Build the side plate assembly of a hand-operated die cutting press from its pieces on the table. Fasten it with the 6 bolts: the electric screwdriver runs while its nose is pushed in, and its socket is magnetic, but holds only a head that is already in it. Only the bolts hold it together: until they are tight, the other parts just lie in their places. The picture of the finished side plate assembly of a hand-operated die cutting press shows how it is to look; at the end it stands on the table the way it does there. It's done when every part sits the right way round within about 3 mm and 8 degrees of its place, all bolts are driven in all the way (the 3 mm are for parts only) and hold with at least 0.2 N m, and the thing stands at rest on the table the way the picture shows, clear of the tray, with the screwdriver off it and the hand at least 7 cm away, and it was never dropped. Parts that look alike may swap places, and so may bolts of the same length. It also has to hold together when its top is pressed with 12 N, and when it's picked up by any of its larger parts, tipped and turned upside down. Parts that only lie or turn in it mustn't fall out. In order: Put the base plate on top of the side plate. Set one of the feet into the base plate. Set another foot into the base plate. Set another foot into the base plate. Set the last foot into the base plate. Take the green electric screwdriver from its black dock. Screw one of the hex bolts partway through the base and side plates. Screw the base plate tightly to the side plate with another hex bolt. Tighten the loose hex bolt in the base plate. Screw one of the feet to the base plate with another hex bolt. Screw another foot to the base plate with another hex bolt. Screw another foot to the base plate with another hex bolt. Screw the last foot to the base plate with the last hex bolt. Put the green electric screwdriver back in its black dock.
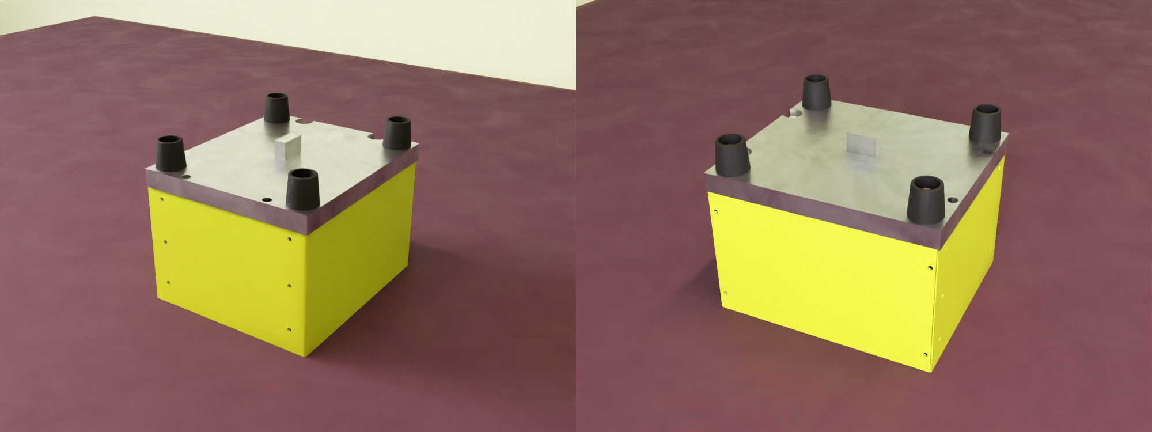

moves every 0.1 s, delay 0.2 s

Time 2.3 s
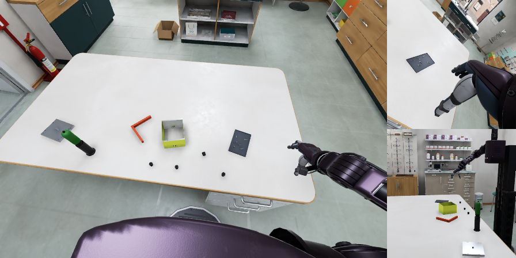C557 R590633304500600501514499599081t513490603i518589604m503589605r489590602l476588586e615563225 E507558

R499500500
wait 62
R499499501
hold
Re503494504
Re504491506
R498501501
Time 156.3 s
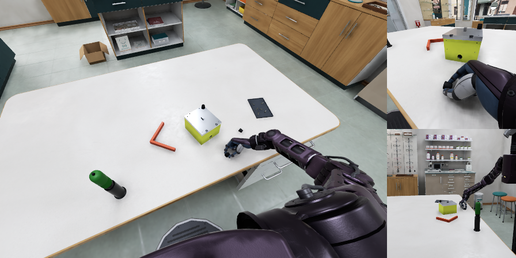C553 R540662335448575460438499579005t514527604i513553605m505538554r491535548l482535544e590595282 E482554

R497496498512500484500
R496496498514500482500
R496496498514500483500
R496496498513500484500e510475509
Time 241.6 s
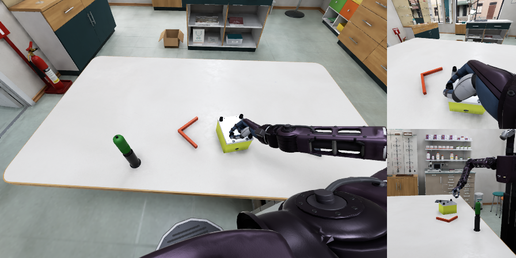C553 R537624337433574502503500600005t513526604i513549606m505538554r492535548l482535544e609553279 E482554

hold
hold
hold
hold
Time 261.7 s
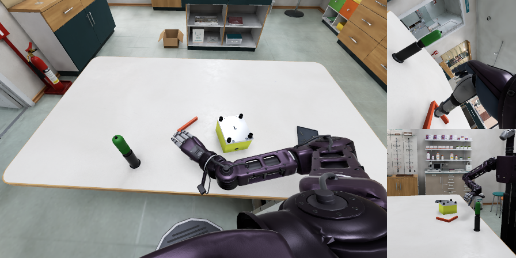C553 R487626323469572563427440533081t513490603i518587605m503589605r490589602l476586587e580591298 E482554

R462500487522487486500t500503501i500499500m500501500
R462499487522487486500t500512502i500494501m500499500e466508515
R463500487522487486500t500524502i500489502m500495500
R464500488522487486500t501536499i499483502m500491500
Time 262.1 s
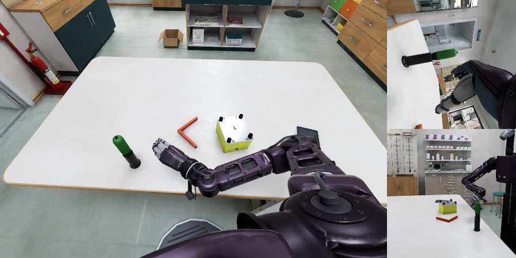C553 R471625318469556577413451501078t513494605i518584606m503585606r490584602l476583588e566597303 E482554

R464500487522487486500t501528496i499486500m500492500
R463500486521487485500t500479498i500510498m500503500e462497515
R464499487521487486500
R467499489519488487500
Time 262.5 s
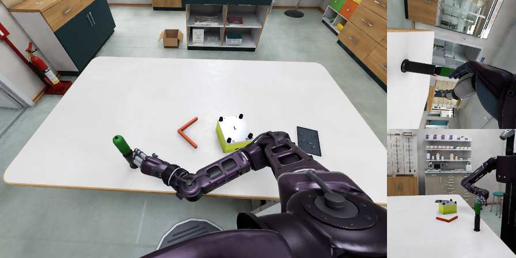C553 R457624313464536586408473473031t513528604i517567607m503577606r490584602l476584588e552598308 E482554

R473499491516490489500
R481499493511493492500
R488499495507495495500
R494500497
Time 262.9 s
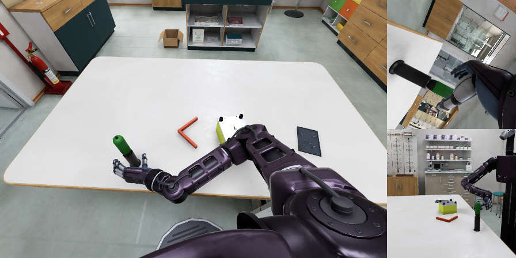C553 R444624310456521587411498455074t513496605i517583606m503583606r490584602l476584588e540596312 E482554

hold
R499500499500500500500
hold
hold
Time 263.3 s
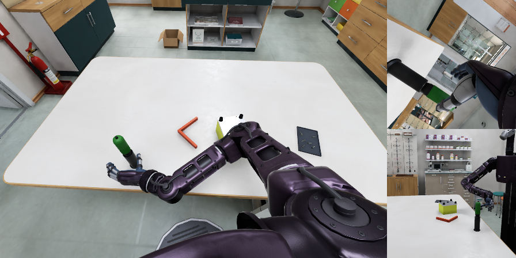C553 R442623308453519586412502452075t513496605i517583606m503583606r490584602l476584588e539595313 E482554

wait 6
R499500501
R498500504
R496501508e497495504
R492503513
R489504518
R486504523
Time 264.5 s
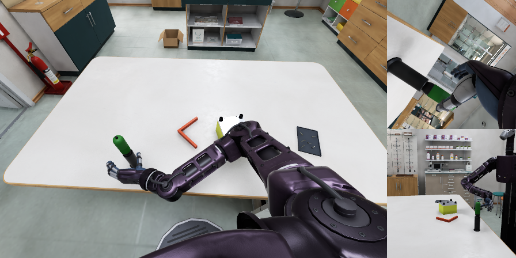C553 R441624311453519587412502452075t513496605i517583606m503583606r490584602l476584588e538594314 E482554

R485505526
R485506528e490494504
R486506527
R486505525
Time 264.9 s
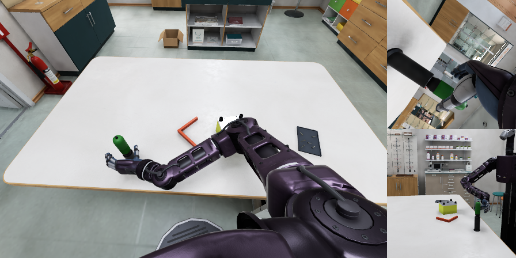C553 R436626321454519587412502452075t513496605i517583606m503583606r490584602l476584588e535592315 E482554

R488505521
R490504515
R493503511
R496501506
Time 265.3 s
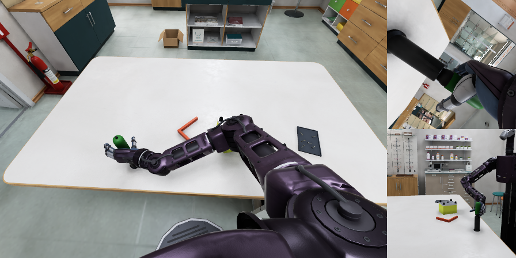C553 R431628331453519586412502452075t513496605i517583606m503583606r490584602l476584588e531591315 E482554

R498500503
hold
R499500500
hold
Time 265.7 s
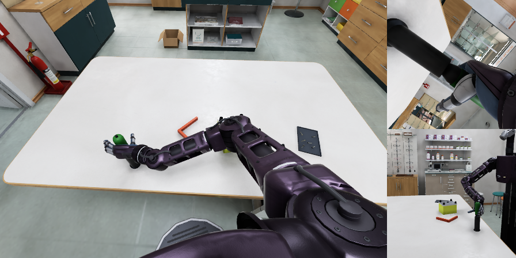C553 R430628333453519586412502452075t513496605i517583606m503583606r490584602l476584588e531591315 E482554

R499500499
hold
Rt500504500i500496500m500496500r500494500l500502499
hold
Rt500504500m500496500r500494500l501500500
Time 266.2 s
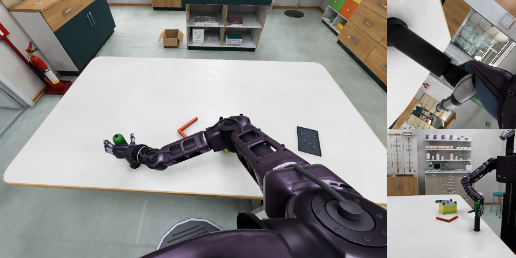C553 R429628333453519586412502452074t513496605i517583606m503583606r490583602l476584588e530591315 E482554

Rt500504500i500497500m500495500r500494500l500498501
Rt500504500i500497500m500495500r500494500l500497501
Rt500504500i500497500m500495500r500495500l500497501
Rt500504500i500497500m500495500r500495500l500503499
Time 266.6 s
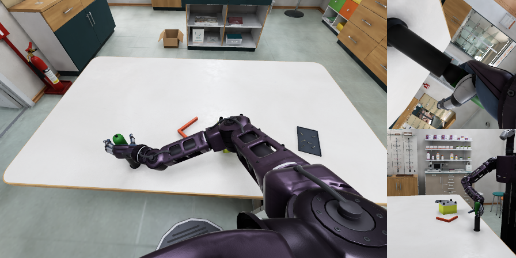C553 R429628333453519586412502452063t513502605i517577606m503576606r490575602l477583588e530591315 E482554

Rt500504500i500497500m500495500r500495500l500502500
Ri500497500m500495500r500495500l500503499
Rt500503500i500497500m500495500r500495500l500499501
Rt500504500i501497500m500495500r500495500l500496502
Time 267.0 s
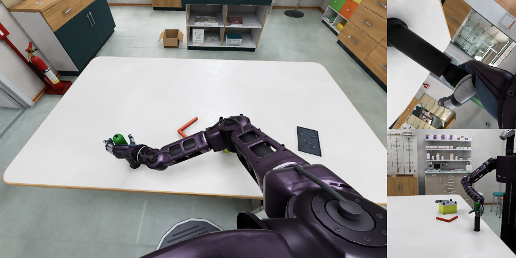C553 R429628333453519586412502452053t513506605i517574606m503570606r490568602l477584588e530591315 E482554

Ri501497500m500494500r500495500l500497502
Rt500503500i500496500m500494500r500495500l500497501
Rt500504500i500496500m500494500r500495500l500496502
Rt500504500i500496500m500494500r500496500l500495502
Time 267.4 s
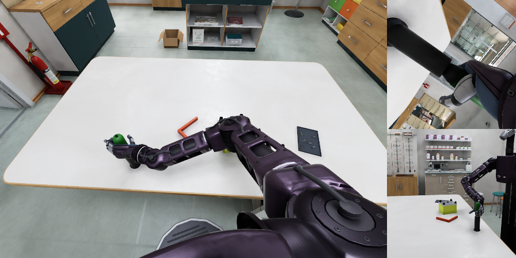C553 R429628333453519586412502452044t513510605i518570606m504563606r490562602l477581590e530591315 E482554

Rt500504500i500495500m500494500r500496500l500495501
Rt500504500i500495500m500494500r500496500l500495501
Rt500505500i500494500m500494500r500496500l500496500
Rt500505500i500494500m500494500r500496500l500496500
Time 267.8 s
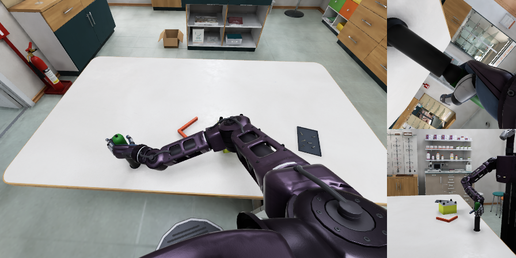C553 R429628333453519586412502452033t513514605i518564606m504556606r490556602l477573592e530591315 E482554

Rt499500500i500493500m500494500r500496500l500496500
Rt500498500i500493500m500494500r500496500l500496500
Ri500493500m500494500r500496500l500496500
Ri500493500m500495500r500496500l500496500
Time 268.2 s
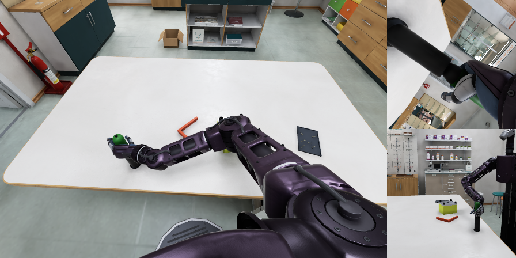C553 R429628333453519586412502452022t513517605i518556606m504548606r490551602l477568592e530591315 E482554

Ri500493499m500496499r500496500l500496500
Ri500493499r500495500l500496500
Ri500494500r500495500l500496500
Ri500495500l500496500
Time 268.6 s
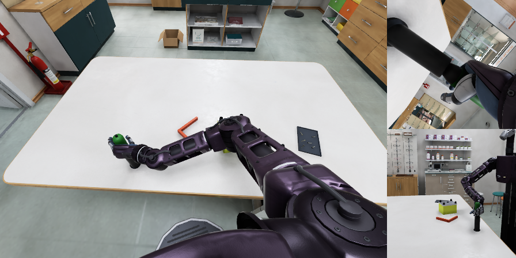C553 R429628333453519586412502452016t513516605i518547605m504542605r490546602l477563592e530591315 E482554

Rt500510498i500498498m500499499r500495500l500486500
Rt501517496i499494496m500497498l500481500
Rt501521495i499492496m500496498
Rt501513497i499493497l501494499
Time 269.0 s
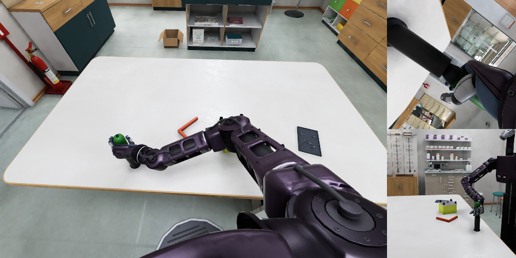C553 R429629333454519587412502452009t513520604i518543605m504541604r490541602l476552592e531591315 E482554

Ri499493497m500497499r500499500l502497499
Rt500506499i499492497
Ri500493497
hold
Rt500507498
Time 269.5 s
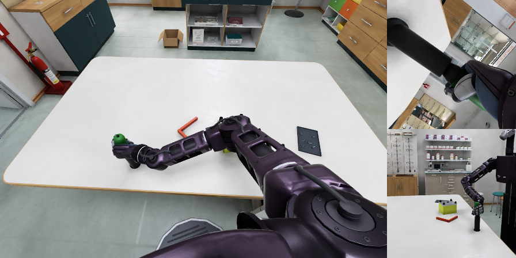C553 R429628333453519586412503452000t513530602i516539603m503536603r490538602l476542592e530591315 E482554

hold
Rt499507498i500495498
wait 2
Rt501516494i498489495m501497499l501498499
Rt503529484i498482489m501493496
Rt504532481i497480487m501492495l502498499
Ri497477485m501490494l502498499
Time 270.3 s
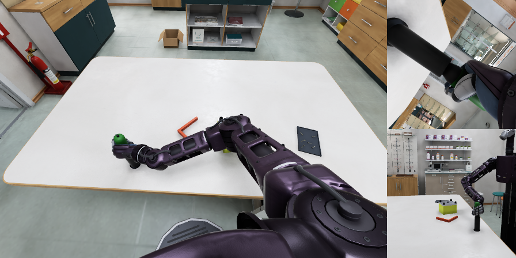C553 R429628333453519586412502452000t513533601i518539603m504535602r490538602l476541591e530591315 E482554

R499498499t504528484i497475485
R498495499m501491495
R499491499i497474483
R500486499i497474484l500499500
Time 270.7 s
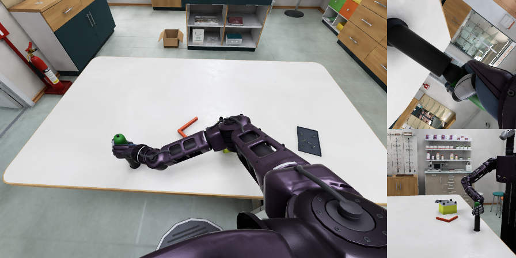C553 R429628333453519586412502452000t513536600i518540605m504533602r490538602l477540591e531591315 E482554

R500481499e500485509
R500475500t504527485
R499471500i497476485l501498499
R499468499l502498499
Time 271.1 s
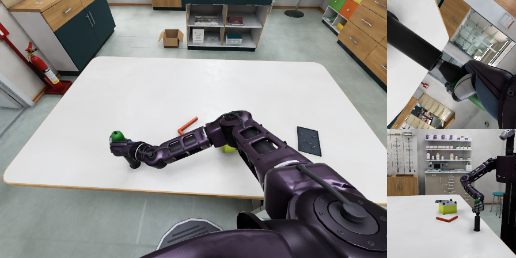C553 R429621333453519586412502452000t514536600i518541605m504532602r490538602l476541591e531586318 E482554

R499467498t503526486i497475485
R500467499i496472481
R500469499e499475509
R500472498i497473483l501499500
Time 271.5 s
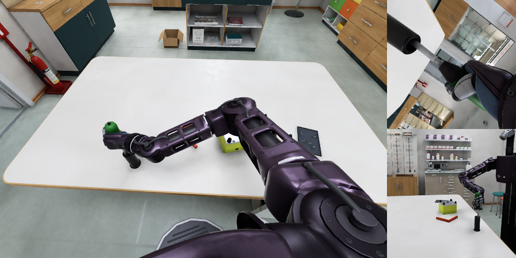C553 R429608333453519586412502452000t514536600i518541605m504531601r490538602l477540591e531578322 E482554

R499478498
R499485498t503525486
R499490499t503525487i497474484l501498499
R500495499
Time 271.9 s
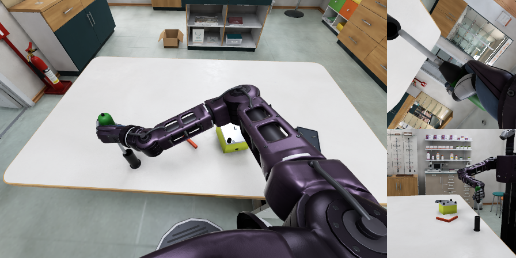C553 R429600333453519586412502452000t514536600i518541605m504531601r490538602l476540591e531571324 E482554

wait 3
Rt502524487
Rt502524488
hold
Ri497473483l500499500
Ri497474484
hold
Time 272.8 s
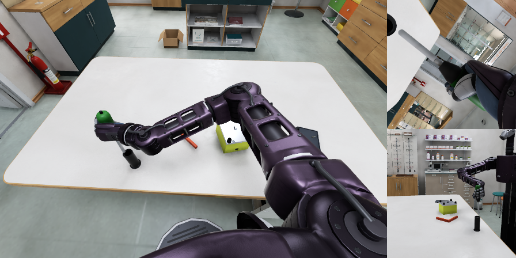C553 R429599333453519586412502452000t513536600i518540604m504530601r490538602l477539590e531570325 E482554

Rl501498499
Ri497474483
hold
Ri497472481
Ri496470479
Ri496471479
Ri497473481
Ri496473482
Ri496471479
hold
Ri496473481l500498500
Ri496472481
Ri496471480
Ri496472481
Ri496474483l501497499
hold
hold
Ri496473482
hold
hold
hold
hold
hold
hold
hold
hold
Rt503525487
hold
Ri496472481
hold
hold
Rl500497499
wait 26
R500499499
R502499502499501499500
R505500506498502498500
R508500510497504498500
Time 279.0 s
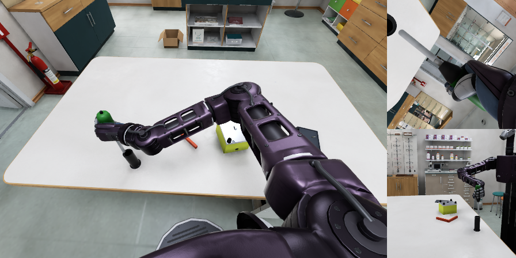C553 R430599334454519587412502453000t514536600i518540604m504530601r490538602l476540591e532570325 E482554

R512501513496506498500
R517502518495508497500
R522503523494509496500e514489503
R527503526493511496500
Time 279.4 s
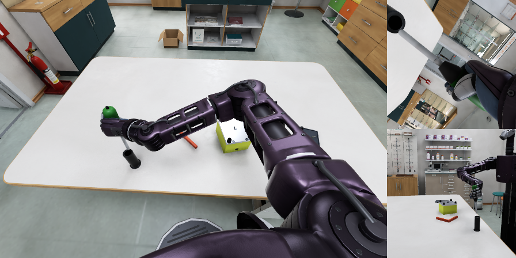C553 R435600340461525589409503459000t514536600i518540604m504530601r490538602l476540591e535568325 E482554

R531503528493513496500
R533504528492514496500e518488502
R534504528492514496500
R534503525492514496500
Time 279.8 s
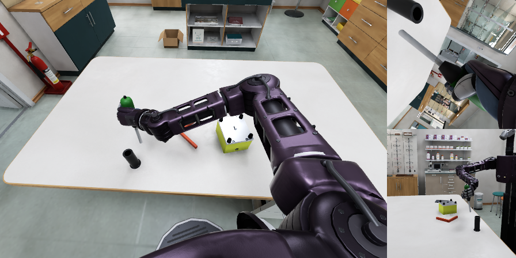C553 R447602351478535591403504475000t514536600i518540604m504530601r490538602l476540591e542564326 E482554

R535502524492514497500
R537502522491515497500e519489498
R539503522491515497500
R539502520492515498500
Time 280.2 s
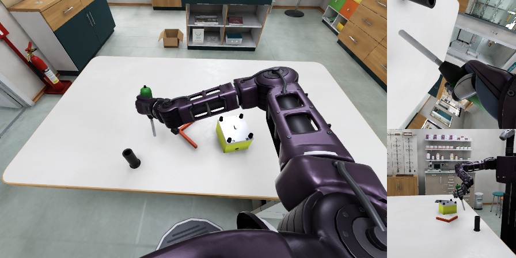C553 R463604362497546589400507494000t514536600i518540604m504530601r490538602l476540591e550560326 E482554

R540503519492515498500e519491497
R541502517492516499500
R542503515492516499500l501497499
R542504513491516500500e519494494
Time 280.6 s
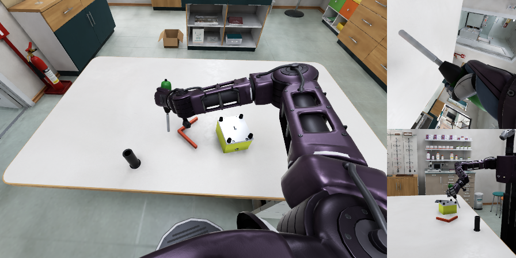C553 R480605370517555582401509514000t514536600i518540604m504530601r490538602l476540591e558556324 E482554

R543505512491517500500
R543504510492517500500
R543503508492517501500
R545503506491518501500e520494491
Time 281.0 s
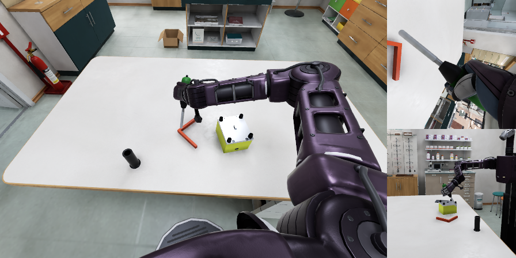C553 R498608375534564569407512535000t514536600i518540604m504530601r490538602l477539591e566555321 E482554

R546504503491518502500
R545504501492518502500
R545505499491518503500
R544505497491519503500
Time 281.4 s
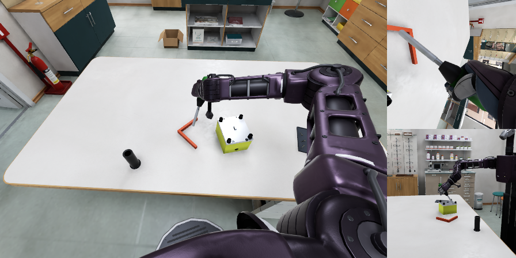C553 R517612377547572551418515555000t514536600i518540604m504530601r490538602l477539591e574555317 E482554

R544505495491520504500
R544505493491520504500l500497499e519496487
R544505491491520505500
R543505489491521506500
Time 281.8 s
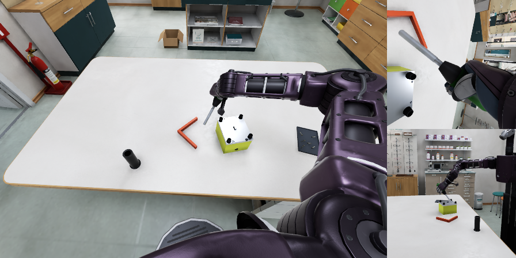C553 R536615375553580527434519573000t514536600i518540604m504530601r490538602l476539591e582554312 E482554

R542505488491521506500
R540505485491521507500
R538505483491521507500
R533504482492520507500
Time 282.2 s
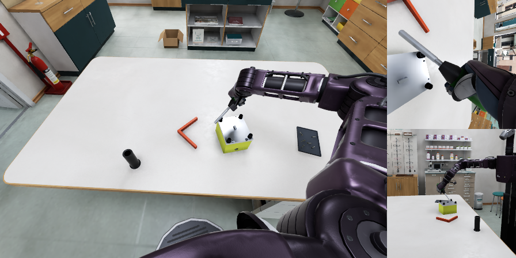C553 R553618369550587501456524587000t514536600i518540604m504530601r490538602l476539591e589554306 E482554

R529504482493517507500
R523503484494514506500
R517502487495511504500
R511501491496509503500
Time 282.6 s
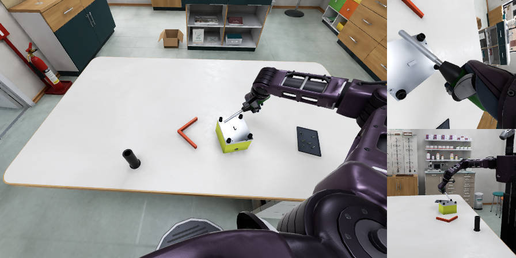C553 R565620362539590481476530592000t514536600i518540604m504530601r490538602l476539591e595553299 E482554

R506500494498506502500
R503499496
R500499498500501501500
R499498499
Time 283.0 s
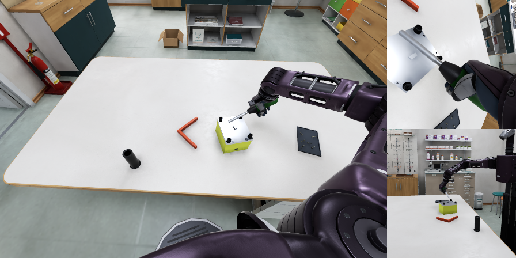C553 R569621359534590474483533593000t514536600i518540604m504530601r490538602l476539591e597553297 E482554

hold
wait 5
B499499501
B497495503
B493489505
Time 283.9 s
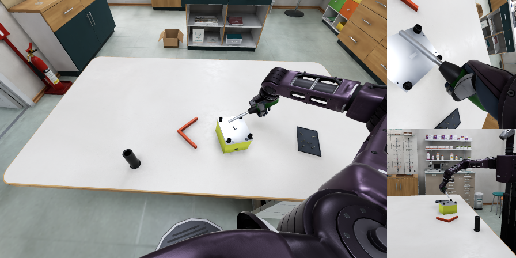C553 R569621359534591474483533593000t514536600i518540604m504530601r490538602l476539591e597553297 E482554

B489482508
B485476511
B481471514
B478465517
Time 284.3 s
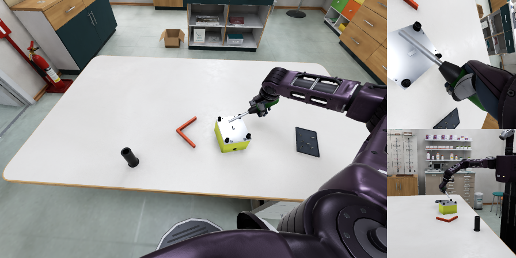C553 R570621359534591474483533593000t514536600i518540604m504530601r490538602l476539591e599553297 E482554

B475460520
B472456522
B469451524
B467447525
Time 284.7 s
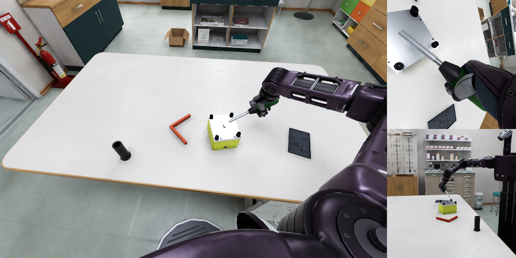C553 R569621359534591474483533593000t514536600i518540604m504530601r490538602l476539591e600553297 E482554

B465444527
B464441528
B463440529
B463439529
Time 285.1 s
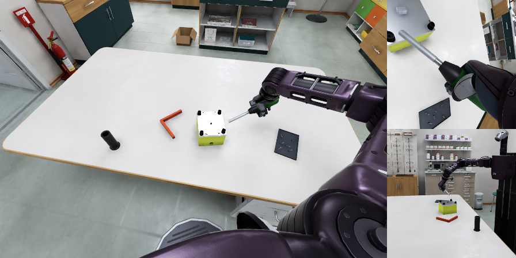C553 R569621359534591474483533593000t514536600i518540604m504530601r490538602l477539591e600553297 E482554

B463440529
B463440530
B464441529
B464441528
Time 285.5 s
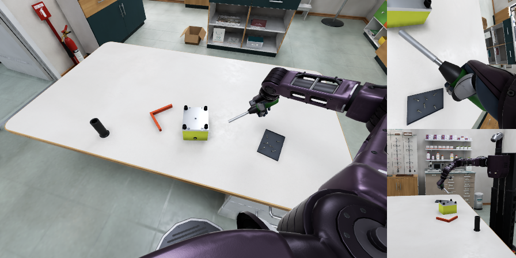C553 R569621359534591474483533593000t514536600i518540604m504530601r490538602l477539591e599553298 E482554

B466445526
Ri496472480 B467447526
B470452524
Ri496471479 B472455522
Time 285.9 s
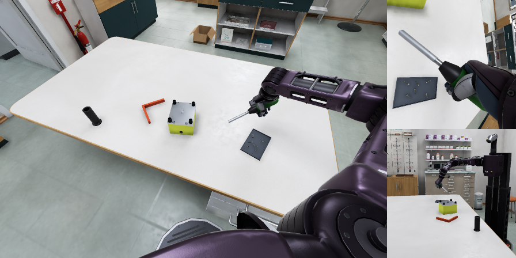C553 R569621359534591474483533593000t513536600i518540604m504530601r490538602l477539591e599553298 E482554

Ri496470479 B475460519
Ri496471479 B478465517
Ri496472481 B481471514
Ri496472481l499498499 B485476512
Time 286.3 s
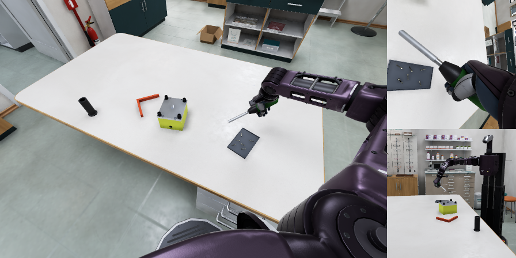C553 R569621359534591474483533593000t514536600i518540604m504530601r490538602l477539591e598553298 E482554

Rm501496497 B489482509
B493489505
R498499500 B496495502
hold
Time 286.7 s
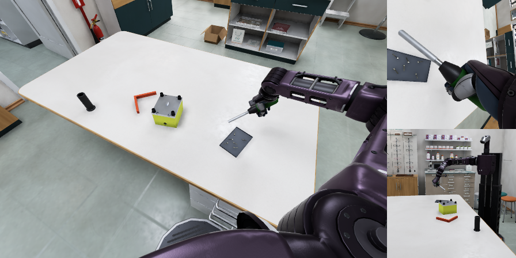C553 R568621359534591474483533593000t514536600i518540604m505530600r490538602l476540591e596553297 E482554

hold
hold
hold
hold
